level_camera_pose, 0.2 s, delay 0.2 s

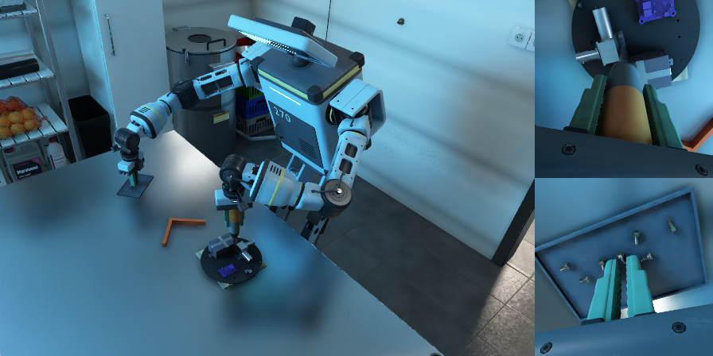R -489 1094 1399, 0 100 0, 31 0 95, 8. L -58 946 1022, 2 100 0, -99 2 -17, 34. Base. Camera 1113, 3 60 80, 100 -5 0
R378773600500600500531500595008 L485737506502600500401502483034 B500500500

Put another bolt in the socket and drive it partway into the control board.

R378775599500600500531500595009 L485738506502600500401502483000
